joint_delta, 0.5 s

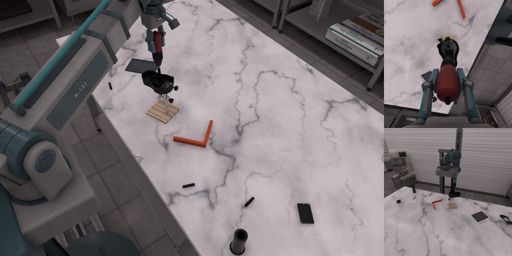R joints -28 104 63 63 1 -103 -79, 554 268 336, 1 2 -100, -95 -30 -1, 37. Torso joints 691. Base. Camera 141 -568 972, 36 54 -76, 83 -56 0

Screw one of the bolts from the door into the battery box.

R499497500500499502500464 B500500500
